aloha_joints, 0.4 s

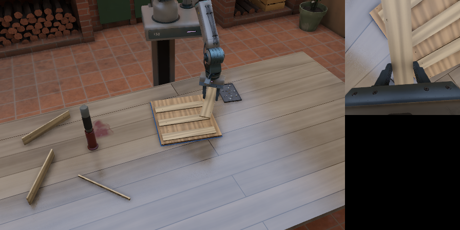R joints -15 61 -6 73 7 47 32, 677 130 111, 0 0 -100, -41 -91 0, 49. Torso joints 604. Base. Camera 1876 -228 1097, -74 11 -66, 15 99 0
[-0.264, 1.063, -0.098, 1.266, 0.115, 0.819, 0.560, 0.45, 0.604, 0.000, 0.000, 0.000]

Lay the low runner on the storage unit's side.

[-0.156, 1.011, 0.009, 1.413, -0.014, 0.715, 0.142, 0.37, 0.604, 0.000, 0.000, 0.000]
